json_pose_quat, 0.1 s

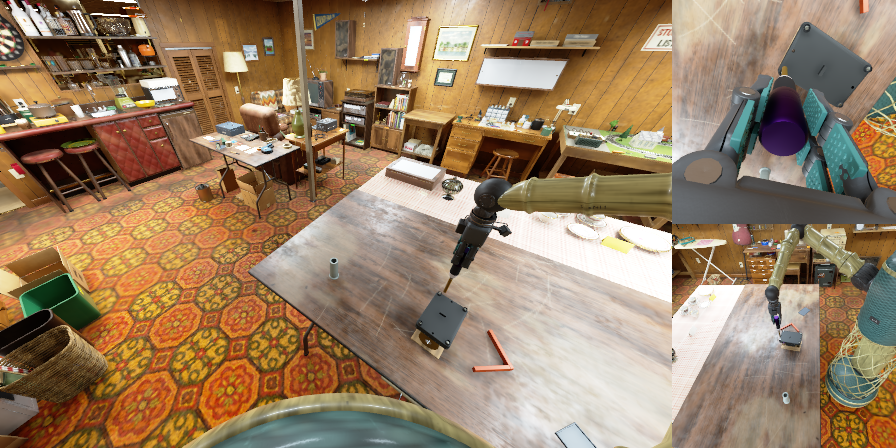R 603 -441 1093, 0 0 -100, -83 56 0, 33. Camera 136 -7 1632, 77 -4 -63, -6 -100 0
{"arm": {"position": [0.603, -0.441, 1.093], "rotation": [0.002, 0.470, -0.882, 0.000], "gripper": 0.033}}

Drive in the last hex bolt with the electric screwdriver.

{"arm": {"position": [0.603, -0.440, 1.094], "gripper": 0.000}}
